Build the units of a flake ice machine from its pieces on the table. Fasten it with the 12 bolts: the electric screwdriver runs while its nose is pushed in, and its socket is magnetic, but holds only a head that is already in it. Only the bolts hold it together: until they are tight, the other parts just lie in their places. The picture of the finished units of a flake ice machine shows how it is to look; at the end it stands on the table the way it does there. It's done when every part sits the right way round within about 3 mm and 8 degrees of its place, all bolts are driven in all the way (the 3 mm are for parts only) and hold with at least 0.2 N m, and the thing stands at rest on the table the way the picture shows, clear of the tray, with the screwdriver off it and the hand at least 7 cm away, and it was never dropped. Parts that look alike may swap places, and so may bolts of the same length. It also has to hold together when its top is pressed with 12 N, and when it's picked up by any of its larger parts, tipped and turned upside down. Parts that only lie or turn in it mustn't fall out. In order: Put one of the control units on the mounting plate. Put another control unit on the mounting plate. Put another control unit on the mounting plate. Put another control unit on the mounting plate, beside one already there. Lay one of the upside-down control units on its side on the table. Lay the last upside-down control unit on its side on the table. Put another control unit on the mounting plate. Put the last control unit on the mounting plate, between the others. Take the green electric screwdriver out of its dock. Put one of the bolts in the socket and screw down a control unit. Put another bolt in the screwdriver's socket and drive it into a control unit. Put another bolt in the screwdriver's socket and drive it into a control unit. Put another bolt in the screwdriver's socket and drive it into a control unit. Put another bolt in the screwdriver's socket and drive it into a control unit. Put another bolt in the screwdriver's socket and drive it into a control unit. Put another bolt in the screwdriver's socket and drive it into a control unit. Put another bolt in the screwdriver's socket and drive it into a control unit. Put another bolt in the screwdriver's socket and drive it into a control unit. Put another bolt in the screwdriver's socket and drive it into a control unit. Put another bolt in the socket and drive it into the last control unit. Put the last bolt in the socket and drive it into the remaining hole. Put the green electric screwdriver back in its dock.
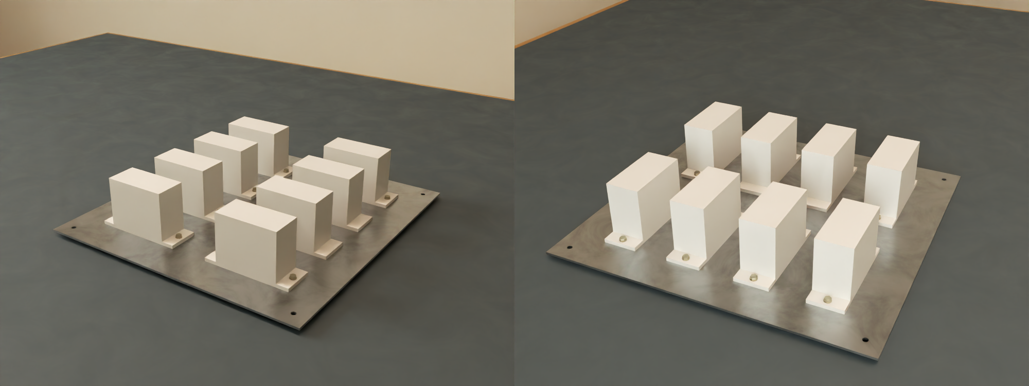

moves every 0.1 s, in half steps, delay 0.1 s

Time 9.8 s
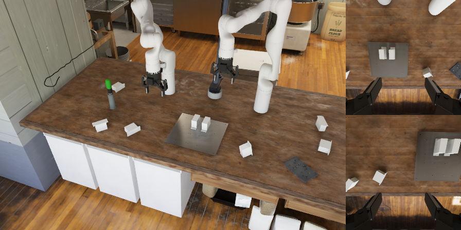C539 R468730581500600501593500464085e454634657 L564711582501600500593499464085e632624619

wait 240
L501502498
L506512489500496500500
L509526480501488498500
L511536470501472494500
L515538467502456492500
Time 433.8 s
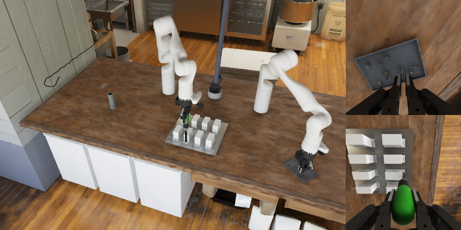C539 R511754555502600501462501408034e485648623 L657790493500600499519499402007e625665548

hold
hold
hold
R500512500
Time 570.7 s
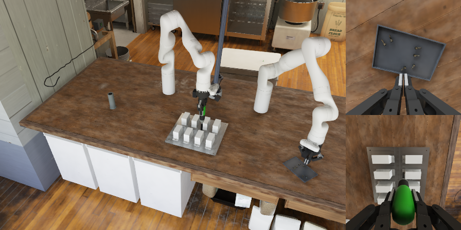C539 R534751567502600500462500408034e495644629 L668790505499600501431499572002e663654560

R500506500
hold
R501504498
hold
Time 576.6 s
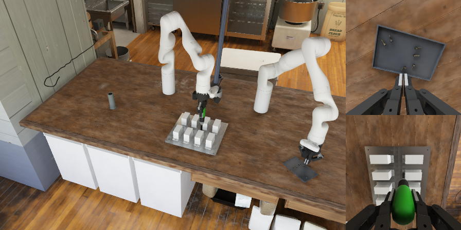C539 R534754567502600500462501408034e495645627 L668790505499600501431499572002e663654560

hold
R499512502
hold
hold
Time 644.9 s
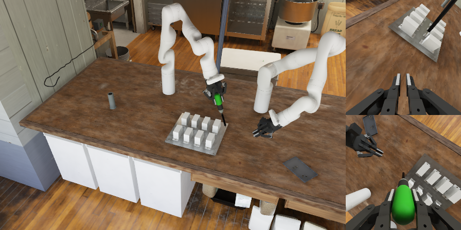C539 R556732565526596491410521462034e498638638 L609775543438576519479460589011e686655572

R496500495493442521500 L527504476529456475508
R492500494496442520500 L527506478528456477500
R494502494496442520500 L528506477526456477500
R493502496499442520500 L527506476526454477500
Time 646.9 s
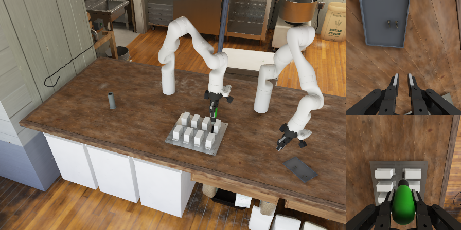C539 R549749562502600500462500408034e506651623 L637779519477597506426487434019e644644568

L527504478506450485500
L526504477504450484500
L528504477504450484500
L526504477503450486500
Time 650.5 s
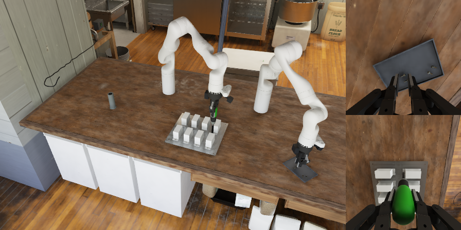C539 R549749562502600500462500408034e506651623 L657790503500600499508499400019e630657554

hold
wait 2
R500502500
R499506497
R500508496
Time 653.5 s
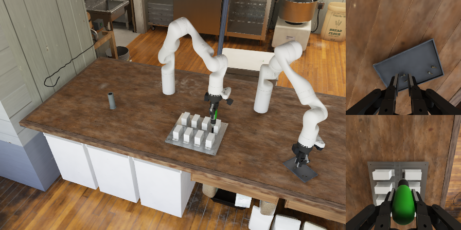C539 R549753561502600499462500408034e505651622 L657790503500600499508499400019e630657554

R498500495
R500500496
R503500495
R505500498
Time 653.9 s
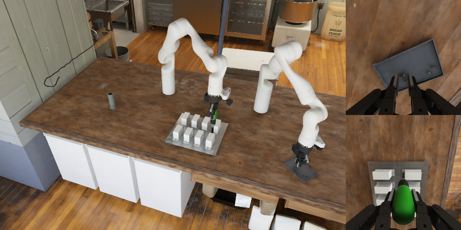C539 R549753561502600500462501408034e506653621 L657790503500600499508499400019e630657554

R506500501
R503500504
R499500502
R497500501
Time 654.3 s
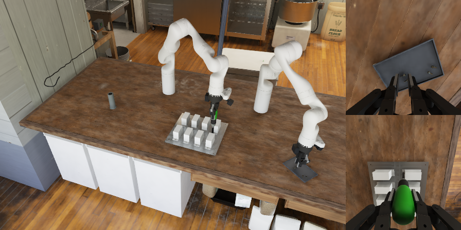C539 R550753561501600500462500408034e506652622 L657790503500600499508499400019e630657554

hold
hold
hold
hold
hold
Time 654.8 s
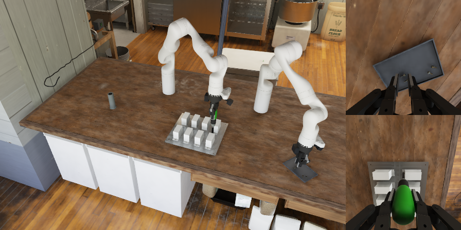C539 R549753561502600500462500408034e506652622 L657790503500600499508499400019e630657554

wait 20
R500502500
R500506500
hold
hold
hold
hold
hold
R499508502
R499510502
hold
R500510500
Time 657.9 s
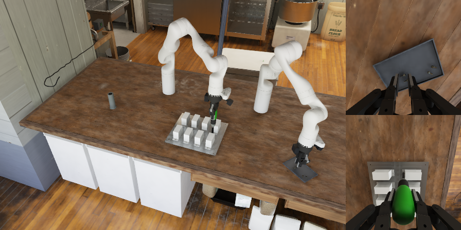C539 R549753561502600499462500408034e506652622 L657790503500600499508499400019e630657554

hold
R500512500
hold
hold
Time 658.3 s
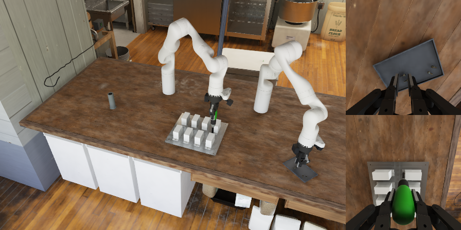C539 R550753561501600500462500408034e506653621 L657790503500600499508499400019e630657554

R497512501
hold
hold
R500512500
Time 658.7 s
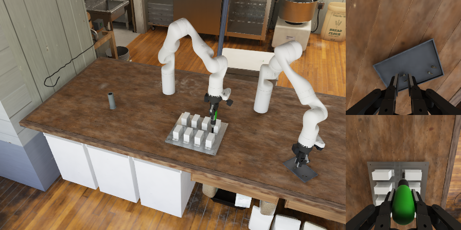C539 R549753561502600500462500408034e506652621 L657790503500600499508499400019e630657554

hold
hold
hold
R499512502
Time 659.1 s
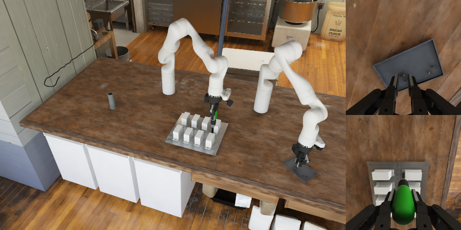C539 R549754561502600500462500408034e506652621 L657790503500600499508499400019e630657554

hold
hold
hold
R500512500
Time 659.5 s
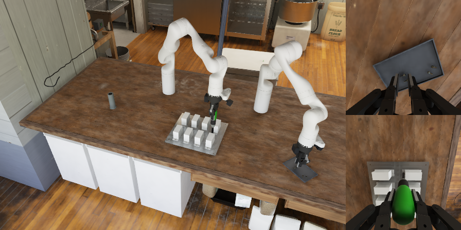C539 R549754561502600500462500408034e506652621 L657790503500600499508499400019e630657554

R500514500
hold
hold
hold
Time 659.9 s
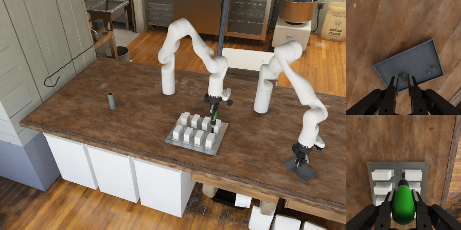C539 R549754561501600500462501408034e506653621 L657790503500600499508499400019e630657554

hold
hold
hold
R499514502
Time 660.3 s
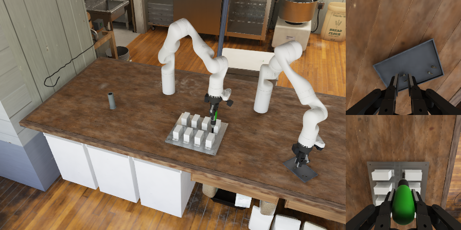C539 R549754561502600500462501408034e506653621 L657790503500600499508499400019e630657554

hold
R500512500
hold
hold
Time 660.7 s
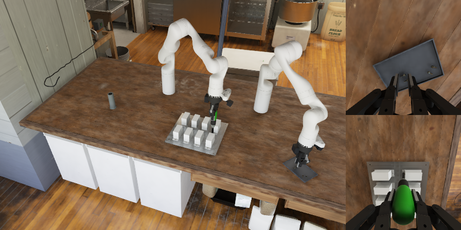C539 R549754561502600500462500408034e506652621 L657790503500600499508499400019e630657554

hold
R500512500
hold
hold
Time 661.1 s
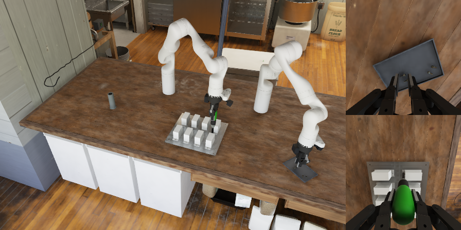C539 R549754561502600500462501408034e506653621 L657790503500600499508499400019e630657554

R500514500
L500504500501498498500
L499508502501496498500
L496514503500494500500
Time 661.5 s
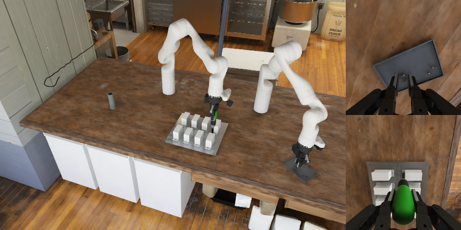C539 R549755561502600500462500408034e506653621 L657791503501600499509499400019e629658554

L499516502500494500500
L499516502
L500514500
L500510500
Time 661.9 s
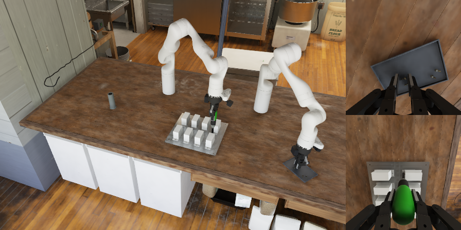C539 R549755561502600500462501408034e506653621 L657794504501600499512499401019e629659552

L502510501
hold
L501506498
hold
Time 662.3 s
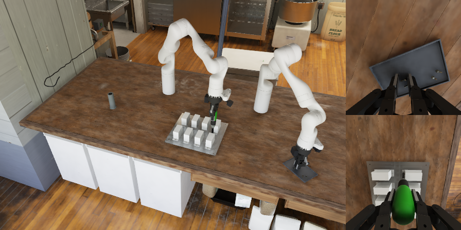C539 R549755561502600500462501407034e506653621 L657795504500600499512499401019e629660552

L500506500500500500490
R499514502 L500506500500500500490
L500506500500500500490
L502508501501500498492
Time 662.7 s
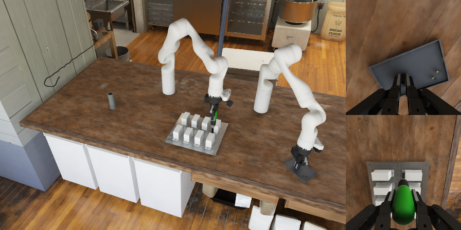C539 R549755561502600500462500408034e506653621 L657795503500600499512499401008e629660552

R500512500 L502502501
L501508503
R500514500 L501504503
L502494505
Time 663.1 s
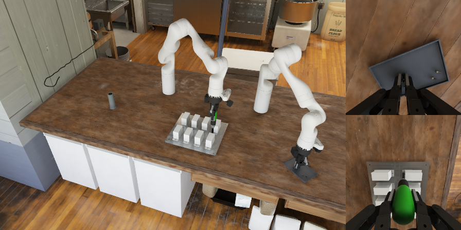C539 R549755561502600500462500408034e506653621 L657795503501600499512499401005e629660552

L503484511
L505486516
L509496521
L508512520
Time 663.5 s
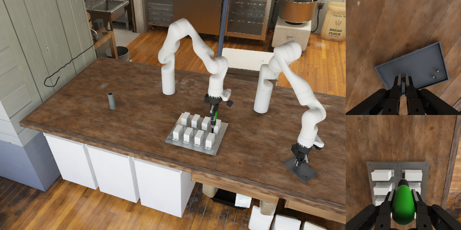C539 R549755561501600500462501408034e506653621 L658793507501600500512500401005e629657554

L504512509499500502514
L499508502500500500513
hold
L498500499500500500500
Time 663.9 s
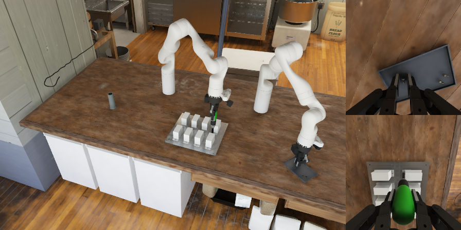C539 R549755561501600500462501408034e506653621 L658795508501600499512499401019e630658554

L500498500
L496488500500502500500
L493478501500506500490
L487480500500518500500
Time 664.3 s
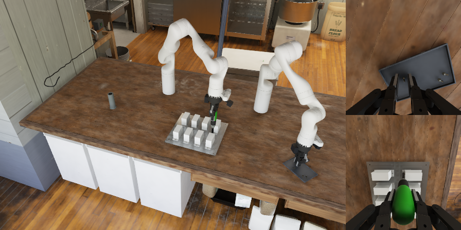C539 R549755561501600500462501408034e506653621 L658792508501600499510499400006e630656555

L486488501500526500500
L484494500500524500500
L489494499500518500500
hold
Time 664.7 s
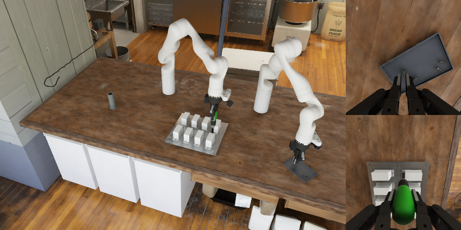C539 R549755561501600500462501408034e506653621 L655790508500600499494499400008e630654557

hold
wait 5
L498500499
hold
hold
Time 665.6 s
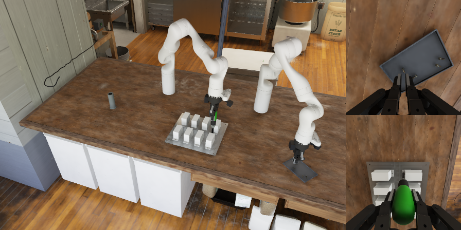C539 R549755561501600500462501408034e506653621 L655790508500600499493499400008e630654557

hold
hold
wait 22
L500502500500492500500
L501504498500480500500
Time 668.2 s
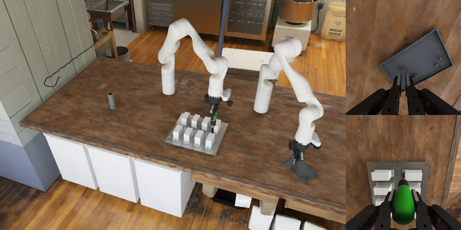C539 R550755561502600500462501408034e506653621 L655790508500600499495499400008e629654557

L499508497500474500500
L497510496500472500500
L499510497500472500500
L501510498500472500500
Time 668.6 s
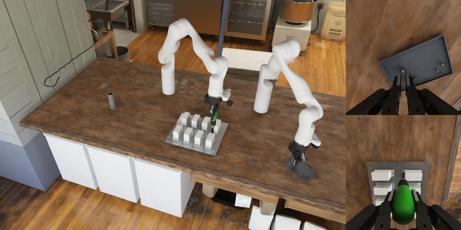C539 R550755561501600500462501408034e506653621 L654792507501600499515499401008e627656555

L499512497500482500500
L498514499500492500500
L500512500
L502508501
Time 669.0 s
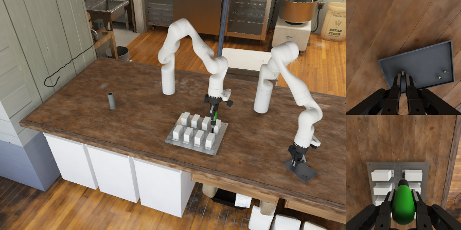C539 R550755561502600500462501408034e506653621 L654794507501600499523499403008e626658554

L502506501
hold
hold
L502506501500500500495
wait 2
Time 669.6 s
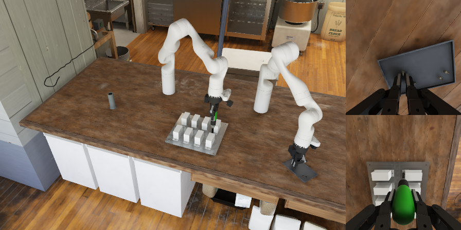C539 R549755561502600500462501408034e506653621 L654795507500600499523499403008e627658554

hold
hold
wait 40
R497504501 L499496502
R497490501 L498480504
